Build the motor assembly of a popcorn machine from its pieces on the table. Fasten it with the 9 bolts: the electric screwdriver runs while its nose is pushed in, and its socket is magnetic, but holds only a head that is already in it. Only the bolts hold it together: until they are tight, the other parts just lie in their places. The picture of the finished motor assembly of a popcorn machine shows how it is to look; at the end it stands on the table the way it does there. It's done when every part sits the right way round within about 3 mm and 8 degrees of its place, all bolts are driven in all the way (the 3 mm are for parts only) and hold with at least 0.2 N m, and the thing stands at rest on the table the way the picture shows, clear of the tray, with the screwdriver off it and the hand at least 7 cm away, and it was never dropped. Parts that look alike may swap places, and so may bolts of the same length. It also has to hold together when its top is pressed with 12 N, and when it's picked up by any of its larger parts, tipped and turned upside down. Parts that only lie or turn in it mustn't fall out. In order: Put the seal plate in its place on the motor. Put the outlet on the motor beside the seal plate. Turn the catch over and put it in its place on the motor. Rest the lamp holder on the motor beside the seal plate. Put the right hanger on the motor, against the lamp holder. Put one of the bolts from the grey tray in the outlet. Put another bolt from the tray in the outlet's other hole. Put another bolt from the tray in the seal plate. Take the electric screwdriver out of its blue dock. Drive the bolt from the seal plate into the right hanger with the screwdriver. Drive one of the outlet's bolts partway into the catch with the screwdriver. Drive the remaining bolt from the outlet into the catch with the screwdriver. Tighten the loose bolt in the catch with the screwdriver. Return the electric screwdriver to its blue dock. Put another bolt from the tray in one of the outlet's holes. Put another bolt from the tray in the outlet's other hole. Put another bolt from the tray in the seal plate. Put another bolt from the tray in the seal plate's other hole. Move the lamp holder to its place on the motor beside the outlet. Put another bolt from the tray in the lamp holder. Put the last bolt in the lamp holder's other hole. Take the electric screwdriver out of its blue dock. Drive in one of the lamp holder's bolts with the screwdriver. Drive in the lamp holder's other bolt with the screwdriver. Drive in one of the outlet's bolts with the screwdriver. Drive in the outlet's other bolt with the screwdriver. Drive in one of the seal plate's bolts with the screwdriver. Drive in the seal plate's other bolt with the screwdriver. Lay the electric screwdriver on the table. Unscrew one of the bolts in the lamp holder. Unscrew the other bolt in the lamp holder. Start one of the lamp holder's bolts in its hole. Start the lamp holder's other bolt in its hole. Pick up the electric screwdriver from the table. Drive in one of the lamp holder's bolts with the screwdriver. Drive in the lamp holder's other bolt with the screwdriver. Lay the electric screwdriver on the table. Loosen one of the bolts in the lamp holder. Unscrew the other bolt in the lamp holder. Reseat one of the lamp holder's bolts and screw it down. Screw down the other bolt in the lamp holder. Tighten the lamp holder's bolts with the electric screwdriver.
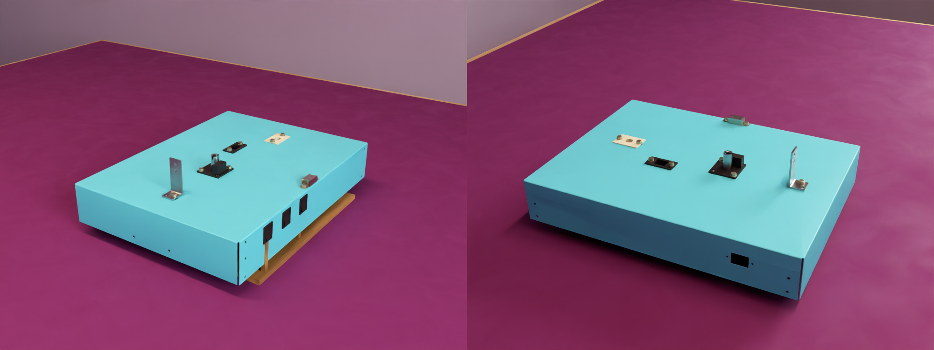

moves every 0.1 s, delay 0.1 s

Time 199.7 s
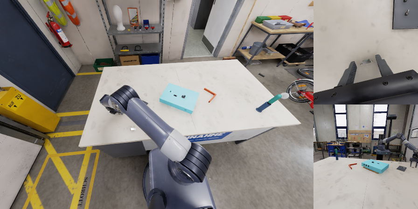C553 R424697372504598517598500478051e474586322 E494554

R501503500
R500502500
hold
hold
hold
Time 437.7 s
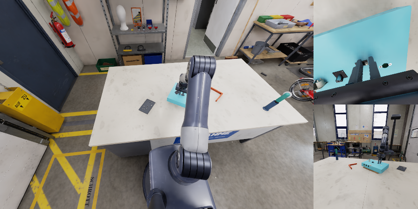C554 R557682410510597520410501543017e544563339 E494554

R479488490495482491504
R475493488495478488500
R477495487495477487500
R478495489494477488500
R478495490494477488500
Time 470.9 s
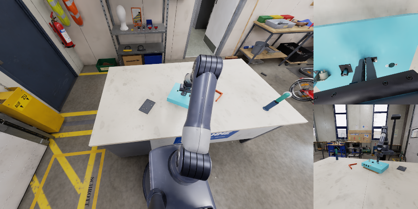C554 R563683408505598520404499528006e549564338 E494554

R500501499
R500501499
R500502498
R500502499
hold
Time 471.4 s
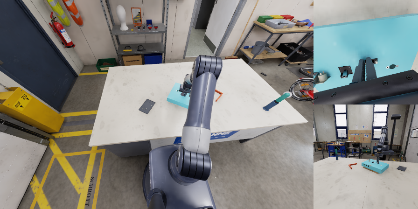C554 R563684408505598520404499528006e549565339 E494554

hold
R501500499
hold
hold
hold
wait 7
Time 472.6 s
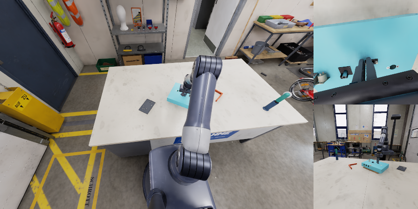C554 R564684408505598520404499528006e550565339 E494554

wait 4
R500500500
hold
R499501500
hold
R498500499
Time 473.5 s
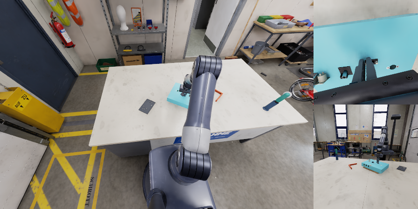C554 R563684408505598520404500528006e549565339 E494554

hold
R499500498
R500500498
hold
R501500498
R501499499
R501499500
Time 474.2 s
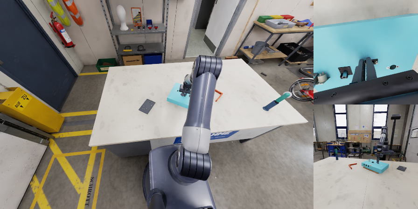C554 R563684408505598520404499528006e549565339 E494554

hold
R500500501
hold
R499500500
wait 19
R500500499
hold
hold
hold
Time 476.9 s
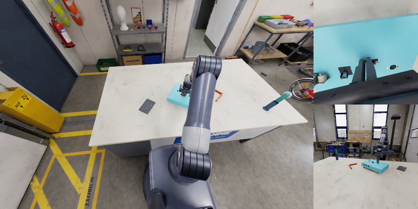C554 R563684408505598520404499528006e549565339 E494554

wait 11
R500499499500500500511
hold
R500499500
hold
hold
hold
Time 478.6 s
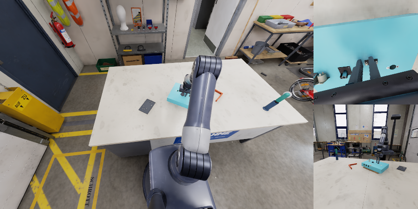C554 R563684408505598520404500528017e549565339 E494554

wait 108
R498492498500499500500
R495484496499498499500
R484484491496493495500
R471490487493487492504
R462493485491483489500
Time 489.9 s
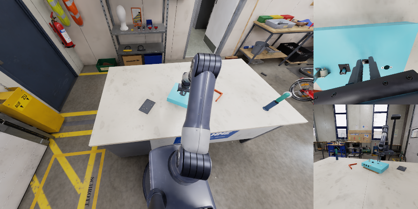C554 R556679405510598515402507517021e543560337 E494554

R460493485490482488500
R460495485489480487500
R462496487488480487500
R465497489488480488500
R467498489489480488500
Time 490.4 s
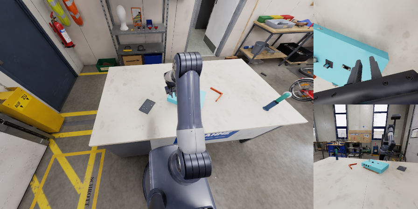C554 R535676398530595502408530476021e526561337 E494554

R467499488489480487500
R468499488489480487500
R469499489489480488500
R469499490489480488500
R468499491489480487500
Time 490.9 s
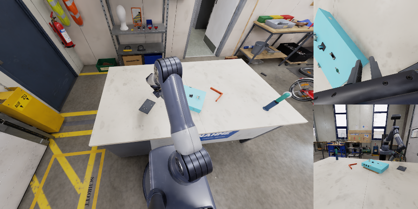C554 R517676392553585499434540436021e508566336 E494554

R469499491489481487500
R469500491489480487500
R469500492489480487500
R468500492489481488500
R468501491489481488500
